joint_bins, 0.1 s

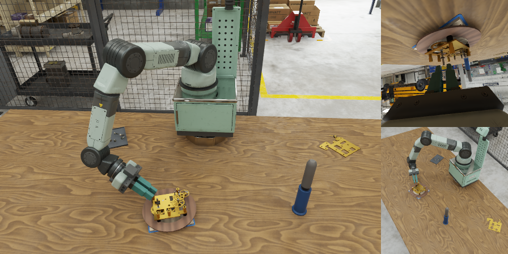R joints 34 68 -5 90 -117 -72 21, 461 -155 85, 24 83 -51, -96 28 0, 13. Camera 1105 63 806, -82 -10 -57, -10 99 -3

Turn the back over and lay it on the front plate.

128 126 127 129 127 127 129 108
